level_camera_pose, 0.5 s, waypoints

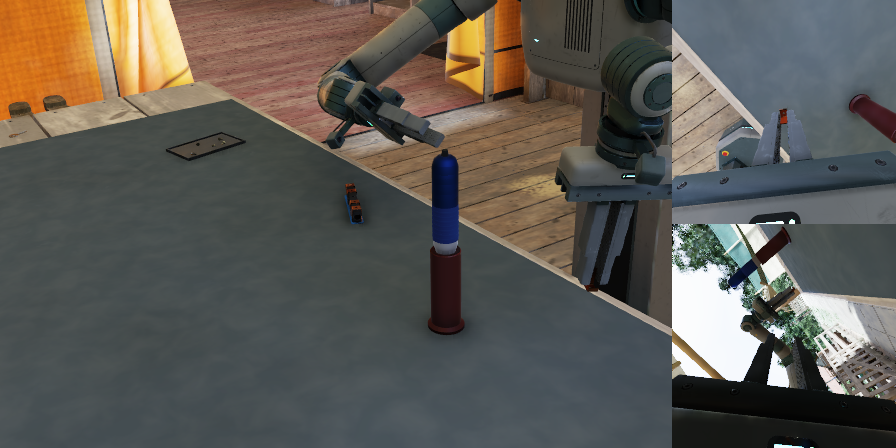R 123 423 1239, 51 0 -86, 61 71 36, 29. L 287 490 869, -9 98 16, -99 -8 -10, 11. Base. Camera 573, -3 42 91, 100 6 0
R531606560551500414561571536029 L572623467491598516401492490011 B500500500

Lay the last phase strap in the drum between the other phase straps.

L560613497467575558415503448009
